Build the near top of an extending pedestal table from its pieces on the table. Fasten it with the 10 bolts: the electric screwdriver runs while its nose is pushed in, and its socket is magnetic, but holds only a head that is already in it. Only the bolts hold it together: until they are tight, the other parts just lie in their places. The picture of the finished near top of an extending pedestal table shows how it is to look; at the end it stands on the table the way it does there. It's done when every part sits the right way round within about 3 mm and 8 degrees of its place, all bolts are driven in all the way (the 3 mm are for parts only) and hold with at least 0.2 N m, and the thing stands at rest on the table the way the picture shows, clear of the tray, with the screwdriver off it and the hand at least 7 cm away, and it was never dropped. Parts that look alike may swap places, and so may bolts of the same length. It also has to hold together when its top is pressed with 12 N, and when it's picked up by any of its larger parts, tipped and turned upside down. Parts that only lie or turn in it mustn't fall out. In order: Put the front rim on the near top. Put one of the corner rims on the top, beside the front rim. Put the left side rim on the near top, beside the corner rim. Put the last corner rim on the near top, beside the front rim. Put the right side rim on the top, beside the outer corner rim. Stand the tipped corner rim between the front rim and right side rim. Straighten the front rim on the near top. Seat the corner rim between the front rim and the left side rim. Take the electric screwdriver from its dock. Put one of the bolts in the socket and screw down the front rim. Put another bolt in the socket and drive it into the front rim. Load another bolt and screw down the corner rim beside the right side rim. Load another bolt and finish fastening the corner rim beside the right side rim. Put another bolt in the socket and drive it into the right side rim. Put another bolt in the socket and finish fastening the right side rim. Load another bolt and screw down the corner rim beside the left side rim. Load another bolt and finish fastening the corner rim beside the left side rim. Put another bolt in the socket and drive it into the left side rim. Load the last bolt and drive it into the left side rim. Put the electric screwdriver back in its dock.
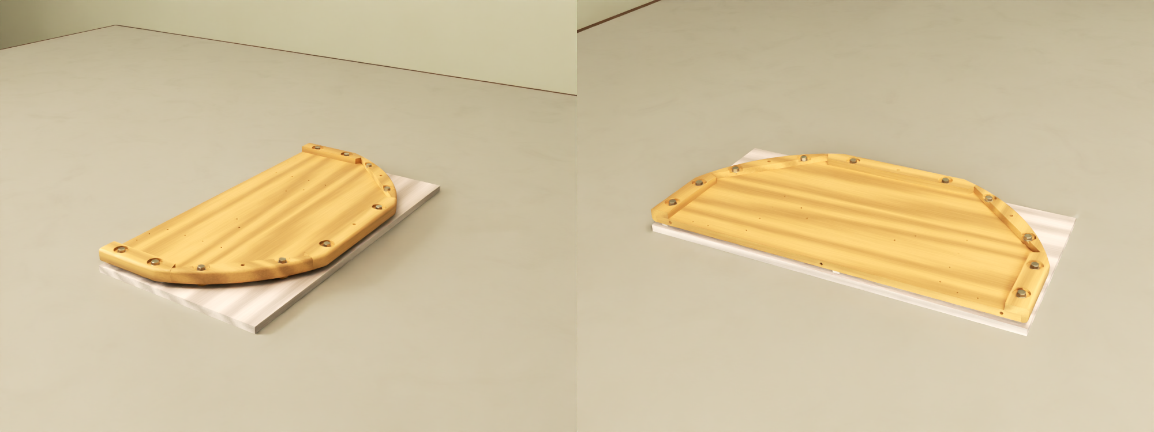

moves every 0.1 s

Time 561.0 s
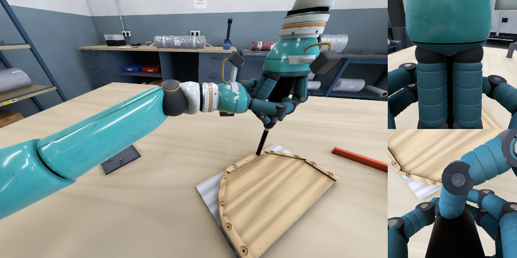C536 R541538311503600494400503495020t500482645i512519646m488518646e590477260 L543527312600500505505500400029t500524629i512478630m488479630e429536260 E512536

hold
L500502500
hold
R501503501 L500502500
R501503500
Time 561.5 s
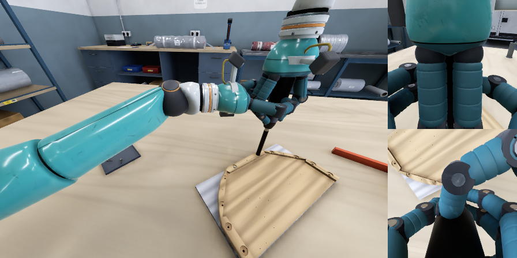C536 R541539311503600494400503495020t500482645i512519646m488518646e590477260 L543528312600500505505500400029t500524629i512478630m488479630e429536260 E512536

R501504501 L500502499
hold
L500502500
hold
hold
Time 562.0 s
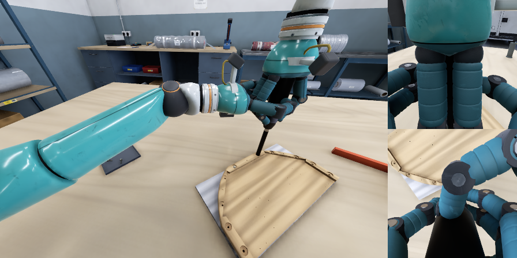C536 R541539311503600494400503495020t500482645i512519646m488518646e590477260 L543528312600500505505500400029t500524629i512478630m488479630e429537260 E512536

R502503501
hold
Li500507498
R501503501 Lt500491495
hold
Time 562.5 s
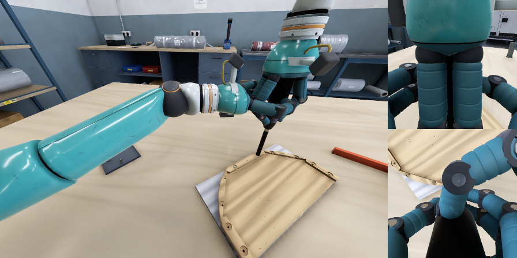C536 R541539311503600494400503495020t500482645i512519646m488518646e590477260 L543528312600500505505500400029t500524629i512478630m488479630e429537260 E512536

hold
hold
hold
hold
hold
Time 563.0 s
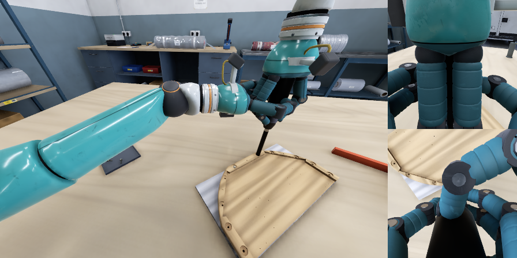C536 R541539311503600494400503495020t500482645i512519646m488518646e590477260 L543528312600500505505500400029t500524629i512478631m488479630e429537260 E512536

hold
hold
Lt500492497
hold
hold
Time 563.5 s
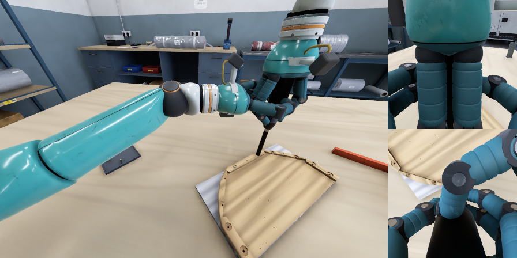C536 R541539311503600494400503495020t500482645i512519646m488518646e590477260 L543528312600500505505500400029t500524629i512478631m488479630e429537260 E512536

hold
hold
hold
hold
hold
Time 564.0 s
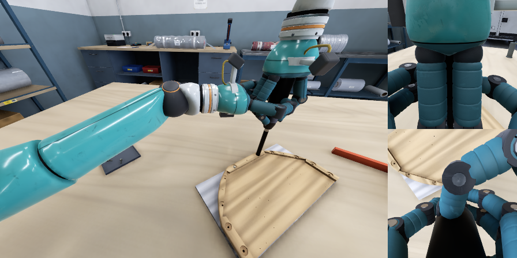C536 R541539311503600494400503495020t500482645i512519646m488518646e590477260 L543528312600500505505500400029t500524629i512478631m488479630e429537260 E512536

Rt500516494i500485495m500488496 Lt500490496i500509497m500510496
Rt500525487i500478491m500481492 L500501500t500484492i500514494m500515493
R501501501t500528485i500475489m500478491 L500500500t500486493i500512495m500513494
R501500501t500529485i500474489m500477491 L500499500t500495498i500504498m500505498
R501500501 L499499500t500501500i500499500m500499500
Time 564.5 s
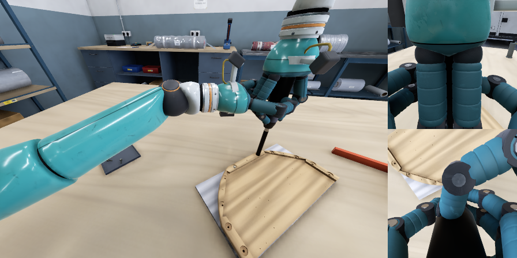C536 R541538311503600494400503495019t500483644i512519646m488518646e590477260 L543527312600500505505500400029t500524629i512478631m488478630e429536260 E512536

R503500501500500501500 L495500499500500502500t500503500i500498500m500498500
R506501501500500504500m500478490 L491501499500500504500t500501500i500499500m500501500
R511502501500501507500m500477490 L481500499499500507500t500502500i500500499m500500499
R514503501499501510500 L473498498499500509500t500506500i500494499m500494499e464486511
R516503501499500512500 L472498499500500510500t500510505i500485508m500484508
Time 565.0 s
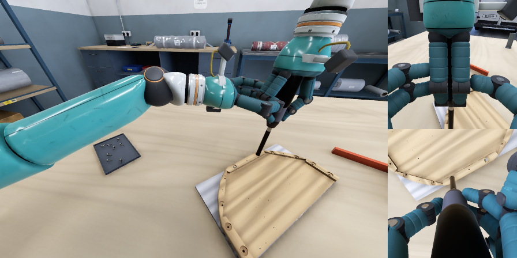C536 R545538312491599494401491495019t500483644i512520646m488518646e595478257 L534527311599512505505500400040t500529629i512471632m488472631e419533264 E512536

R521504502499501513500 L473499499500500509500t500512509i500490507m500487507
R518505501499500514500 L483499499499500506500i500490508m500489508
R518505501499500514500 L490500500499500504500i500497503m500496503
R515505500499500512500 L496500500
R512505500500500509500 L499500500
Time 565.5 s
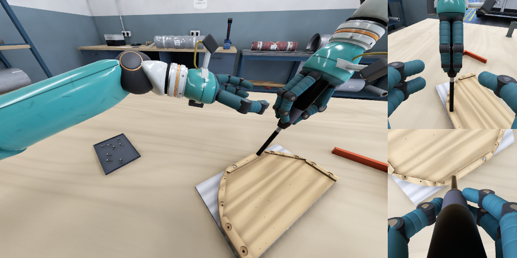C536 R553540312468594493405468496019t500483644i512519646m488518646e603483249 L527527311598521505505500400062t500539638i512460640m488460640e409528266 E512536

R508503500500500506500
R506501500500500504500
R503499500500500502500 Lt500501500
R501496500
hold
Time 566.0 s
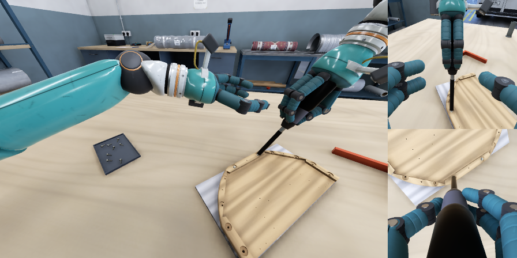C536 R555540312461592493408461496019t500483644i512519646m488518646e605485246 L527527311598521505505500400063t500540638i512460640m488460640e409528266 E512536

hold
hold
R500499500499500500500
hold
hold
hold
R500500500
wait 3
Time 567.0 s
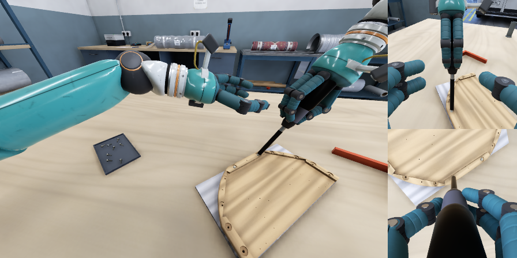C536 R555540312461592492408461496019t500483644i512519646m488518646e605484247 L527527311598521505505500400063t500540638i512460640m488460640e409528266 E512536

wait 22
L499500500501500500500t500499499i500502499m500502499
R500495500 L495501500505501503500
R499490500 L488503501510503506500t500498498i500503497m500503497
R497483503504495501500 L478507503519506510500t500497499i500501500m500501500
R494478505508488501500 L470511505526509515500t500492499i500506499m500506499
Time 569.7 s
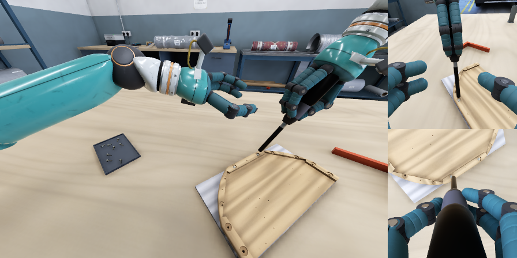C536 R555536312461592493409460492019t500483644i512519646m488518646e605483247 L522529311596528504499517401058t500538637i512463638m488463638e405525268 E512536

R491478509513479502500 L466514507529511517500t500485496i500511498m500511498
R488481512518472502500e497493505 L465515508530513518500t500480494i500516496m500516496
R487484513520469502500 L464515508529516518500t500483493i500514495m500514495
R487484513520469501500 L463513507528518518500t500489494i500510495m500510495
R488486511518474500500m500478491 L464513506526519517500t500515502i500495496m500495496
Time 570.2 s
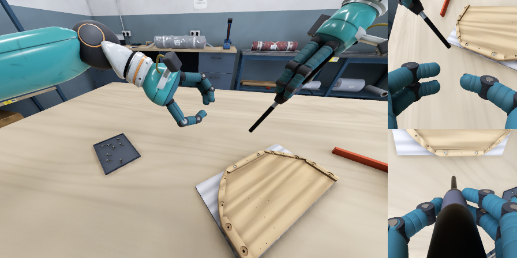C536 R548526319459591503428470437019t500483644i512519646m488518646e603480250 L502537316583556504462560430019t500516629i512480633m488480633e392513271 E512536

R490488509515479500500 L466514505525521517500t500504501i500501498m500501498
R493491506510485500500 L467515505524523518500t500508500i500495499m500495499
R495494503506491500500 L467514506523524518500t500500497i500500499m500500499
R498497501503496500500 L467514506521525517500t500501498i500498499m500498499
L466515505519526517500t500498500i500502500m500502500
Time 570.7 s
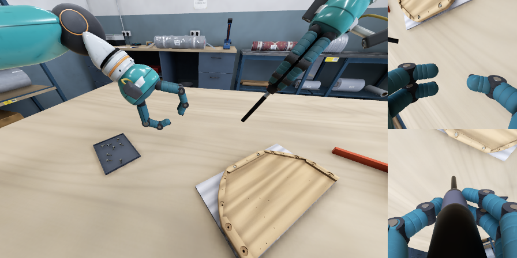C536 R545522322458591508447483417019t500483644i512519646m488518646e602480251 L482546319562579503422561486031t500525629i512477631m488477630e386503273 E512536

L467515506518528517500i500502500
R500499500500500500500 L467515507516529517500t500497500
L466514508514530518500i500501499m500501499
L465513507512531518500t500494497i500505498m500505498
Ri500474488 L465513506510532517500t500489495i500509496m500509496
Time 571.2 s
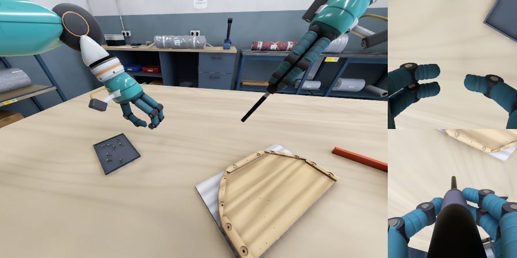C536 R545522322458591508447483417019t500483644i512519646m488518646e602480251 L463554323534594501417529547024t500521629i512479630m488479630e384495276 E512536

L466513506509532516500t500486493i500512495m500512495
L466513506507533516500t500488494i500511495m500511495
L467514507504533516500t500490496i500510497m500509497
L472517506502528514500t500494499m500506499
L479519505501521511500t500495500i500506500m500505500
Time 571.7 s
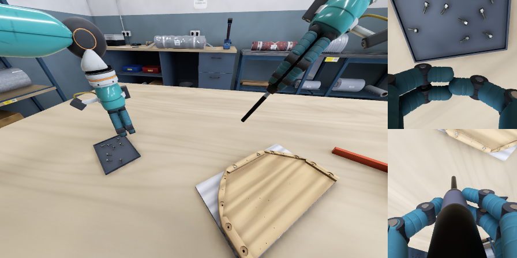C536 R545522322458591508447483417019t500483644i512519646m488518646e602480251 L444562326506600500455503589000t500504622i512494625m488493625e385492278 E512536

L487517502501512506500t500510507i500493506m500493506
L495513500501504502500t500510507
L499508499m500493504
hold
hold
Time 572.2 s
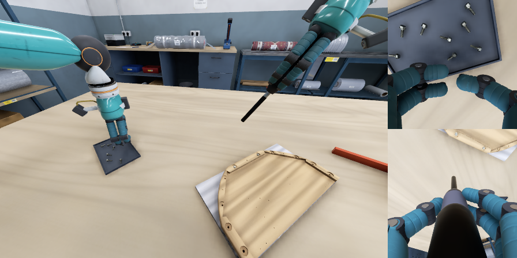C536 R545522322458591508447483417019t500483644i512519646m488518646e602480251 L440568327500600500465500594010t500514630i512487631m488487630e386493278 E512536

hold
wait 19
L499502500i500501500m500501500
L497507499
L495511497t500499500
L493514497i500501500
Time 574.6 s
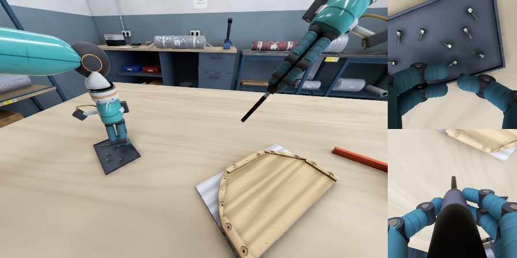C536 R545522322458591508447483417019t500483644i512519646m488518646e602480251 L439571326500600500465500594009t500514630i512488631m488488630e386494277 E512536

L494513498
L497511499
L499507500
hold
Lm500501501
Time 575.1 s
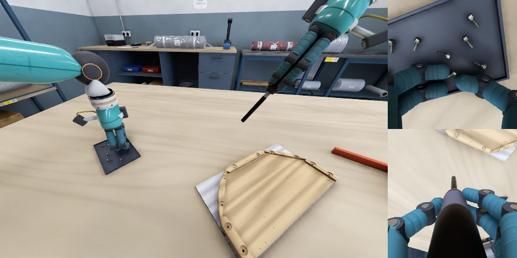C536 R545522322458591508447483417019t500483644i512519646m488518646e602480251 L438575326500600501465499594007t500512629i512489630m488488630e385496277 E512536

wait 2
R500499500 Li500500501
Lt500496501i500504501m500504501
hold
Li500504501m500504501
Lt500496501i500504501m500504501
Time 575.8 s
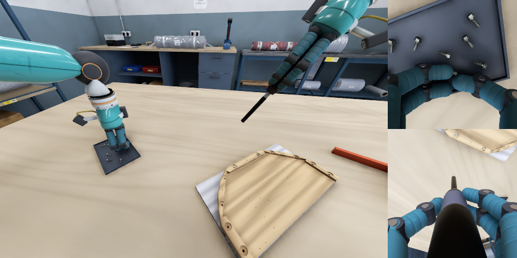C536 R545522322458590508447483417019t500483644i512519646m488518646e602480251 L438575326500600501465500594000t500509629i512493630m488493630e385496277 E512536

Li500504501
Lt500501500i500499500m500499500
Lt500498499i500502499m500502499
Lt500497498i500502499m500503499
Li500503500
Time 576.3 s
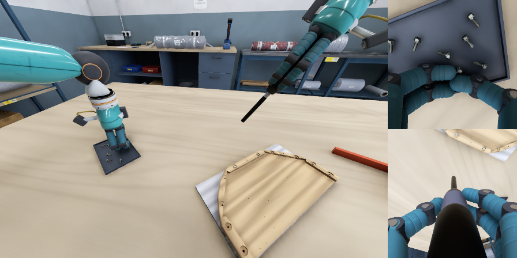C536 R545522322458591508447483417019t500483644i512519646m488518646e602480251 L438575326500600501465500594000t500506628i512495629m488496629e385496276 E512536

Lt500499500i500502500m500502500
hold
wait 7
L499502499
L500498499
L500496497
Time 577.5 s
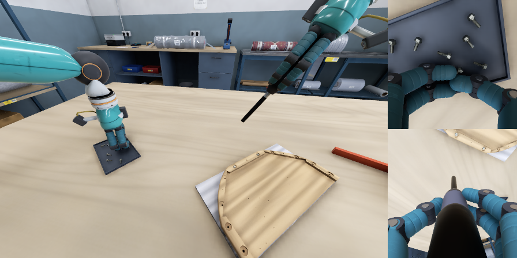C536 R545522322458591508447483417019t500483644i512519646m488518646e602480251 L438575326500600500465500594000t500506628i512496629m488496629e385496276 E512536

L499497495
L498501493t500498499
L498505496
L499505499
L499503500
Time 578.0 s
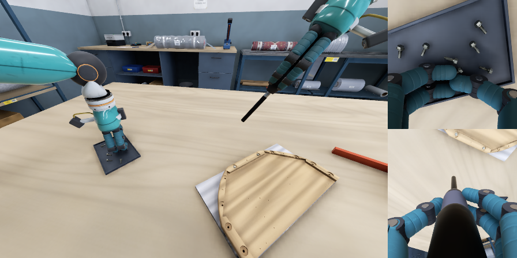C536 R545521322458591508447483417019t500483644i512519646m488518646e602480251 L437575324500600501465499594000t500506628i512496629m488496629e384496275 E512536

hold
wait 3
Lt500499500i500501500
Lt500502501i500497501m500497501
Lt500507501i500492501m500492501
Lt500509501i500490501m500490501
